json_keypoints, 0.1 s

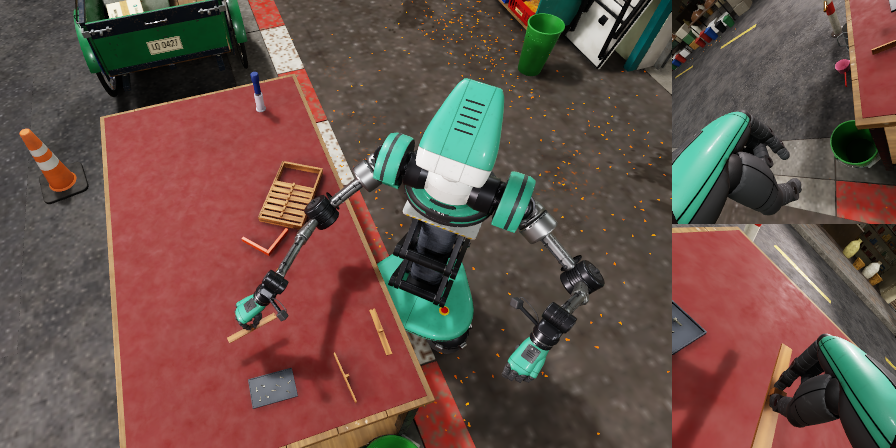R 708 -419 104, 5 -4 -100, 79 -61 6, 0, tips 16 37 125, 17 55 126, 6 44 65, -10 42 57, -21 41 52. L 543 352 260, 0 -1 -100, -96 26 0, 14, tips 15 -26 124, 15 -67 126, 6 -43 75, -10 -40 66, -21 -39 59. Base. Camera 1113 122 1579, -50 -26 -83, -44 90 -2
{"right": {"points": [701.8, -414.3, 223.9, 699.6, -413.2, 103.5, 715.4, -425.4, 104.8], "thumb": [15.5, 36.6, 124.6], "index": [16.8, 54.7, 126.3], "middle": [6.1, 44.3, 64.7], "ring": [-10.0, 42.0, 57.1], "little": [-21.5, 41.5, 51.8]}, "left": {"points": [543.3, 353.3, 379.6, 526.6, 356.5, 259.6, 559.6, 347.6, 259.6], "thumb": [15.3, -26.0, 123.9], "index": [15.3, -67.0, 125.6], "middle": [6.5, -43.4, 74.5], "ring": [-9.9, -39.9, 66.1], "little": [-21.0, -38.8, 59.2]}, "base": [0.0, 0.0, 0.000]}

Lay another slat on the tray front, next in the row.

{"right": {"points": [700.0, -416.1, 224.5, 698.1, -414.8, 104.1, 714.0, -427.0, 105.4], "thumb": [17.0, 45.7, 121.7], "index": [18.0, 45.3, 123.3], "middle": [6.1, 44.3, 64.6], "ring": [-10.2, 42.2, 56.9], "little": [-21.1, 41.5, 51.8]}, "left": {"points": [541.2, 351.2, 381.5, 524.8, 354.6, 261.5, 557.8, 345.6, 261.6], "thumb": [15.4, -25.8, 123.9], "index": [15.5, -66.8, 125.0], "middle": [6.5, -43.3, 74.5], "ring": [-9.9, -40.0, 65.6], "little": [-20.9, -38.7, 59.2]}, "base": [-15.4, -11.3, 0.009]}
